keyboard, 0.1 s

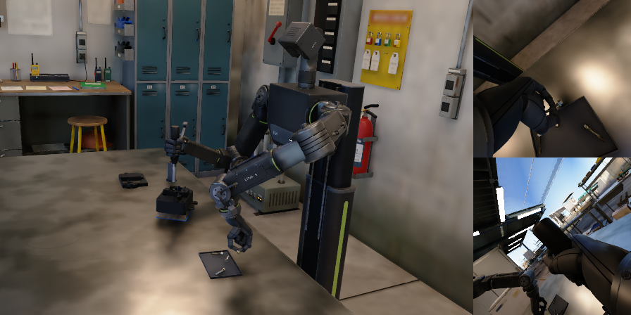R -161 430 1566, 65 -7 -76, -76 -15 -63, 0, tips 31 53 87, 16 29 61, 4 27 61, -7 23 58, -18 23 58. L 41 654 1233, -23 94 -24, -87 -31 -39, 0, tips 15 -34 90, 16 -46 91, 5 -37 55, -8 -35 49, -18 -35 44. Base. Camera 699, 2 28 96, 100 -6 0

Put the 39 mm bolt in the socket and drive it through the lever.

L> a9 r5 s6 k3 e2 j2 thumb 0 -1 -1 index 0 1 -1
